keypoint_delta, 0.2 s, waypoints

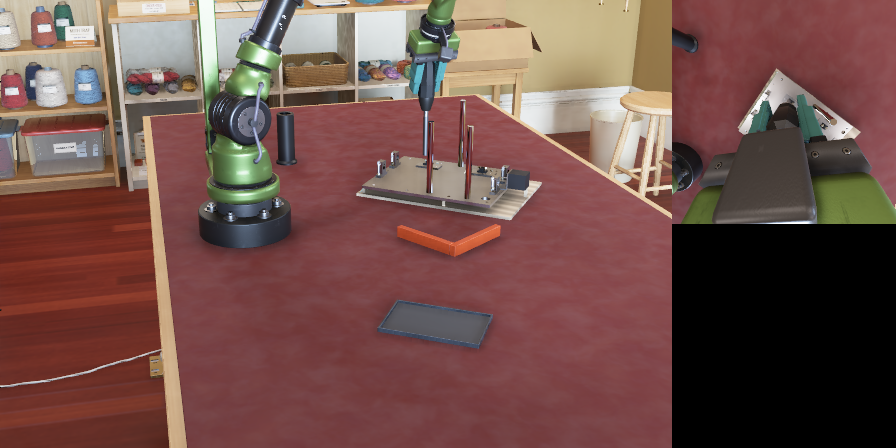R 180 418 1830, -12 92 37, 95 -1 32, 37. Camera 617, 0 37 93, 100 1 0

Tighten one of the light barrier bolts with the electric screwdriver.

R499496504515500506485500495
